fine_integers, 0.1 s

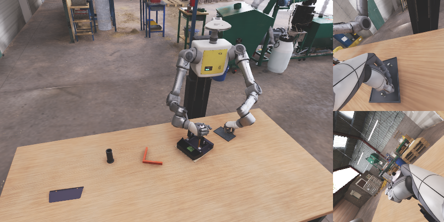R 736 -278 994, 17 99 1, 98 -17 3, 0, tips 22 61 116, 21 38 76, 6 37 76, -10 33 70. L 590 -28 774, -6 6 -100, 69 72 0, 0, tips 19 -44 122, 20 -60 123, 7 -49 68, -11 -47 60. Base. Camera 1684 -879 1892, -78 24 -58, 27 96 4
73572,-27828,99363,-13140,-11346,-13600,0,2196,6132,11628,2132,3831,7644,629,3696,7580,-967,3321,6972,58961,-2770,77423,-11446,-28373,-486,0,1852,-4350,12193,1992,-5967,12304,732,-4863,6777,-1074,-4682,6033,0,0,0

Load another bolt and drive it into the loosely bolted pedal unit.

73565,-27831,99391,-13194,-11392,-13567,0,2322,6874,11193,2224,4634,6050,667,4598,6285,-977,4426,5878,59021,-2724,78301,-11455,-28361,-485,0,1902,-4802,11996,1975,-5470,12081,736,-4785,6792,-1073,-4689,6032,-5,9,0
